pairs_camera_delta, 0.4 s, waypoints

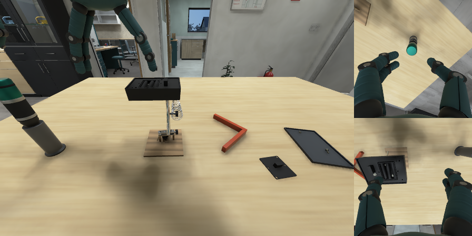R -126 -114 250, 1 82 58, -100 2 -2, 126, tips 0 -74 146, 12 73 147, -12 73 147. L -371 -133 199, 2 82 57, -86 31 -41, 59, tips 0 39 146, 12 -38 146, -12 -37 146. Base. Head 0 35. Camera 286, 0 -82 -57

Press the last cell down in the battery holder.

R: position x=-24 y=+19 z=+5 rotation rx=+0.0 ry=-0.4 rz=-0.3 thumb thumb_x=+0 thumb_y=-1 thumb_z=+0 index index_x=+0 index_y=+0 index_z=-1 middle middle_x=+0 middle_y=+0 middle_z=-1 | L: grip=+1 thumb thumb_x=+0 thumb_y=+1 thumb_z=+0 index index_x=+0 index_y=+0 index_z=+0 middle middle_x=+0 middle_y=+0 middle_z=+0 | base forward=+0 left=+0 turn_left=+0.0
